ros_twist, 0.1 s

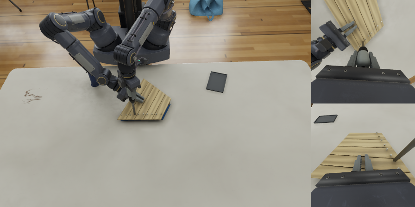R 473 68 48, 21 79 -57, 97 -25 0, 10. L 561 37 193, 0 0 -100, 82 58 0, 33. Base. Camera 1290 173 1011, -63 -2 -77, 1 100 -4

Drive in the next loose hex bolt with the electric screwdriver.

right_twist: {linear: {x: 0.000, y: 0.000, z: 0.000}, angular: {x: 0.00, y: 0.00, z: 0.00}}
right_gripper: {position: 0.010}
left_twist: {linear: {x: 0.000, y: 0.000, z: 0.000}, angular: {x: 0.00, y: 0.00, z: 0.00}}
left_gripper: {position: 0.023}
cmd_vel: {linear: {x: 0.000, y: 0.000}, angular: {z: 0.00}}
